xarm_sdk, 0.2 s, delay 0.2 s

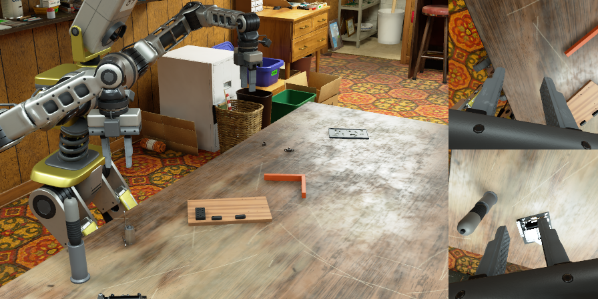R 341 -432 301, 0 0 -100, 95 32 0, 36. L 430 299 277, 0 0 -100, 72 -70 0, 44. Base. Camera 986 -1554 853, -30 87 -38, 95 32 -2
right.set_servo_cartesian([341.1, -431.9, 301.5, -180.0, 0.1, 108.4])
right.set_gripper_position(276)
left.set_servo_cartesian([430.2, 299.3, 277.0, 179.8, 0.2, 45.9])
left.set_gripper_position(343)
base.move(0.0, 0.0, 0.0)

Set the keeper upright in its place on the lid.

left.set_servo_cartesian([425.9, 327.0, 234.9, 180.0, -9.2, 46.5])
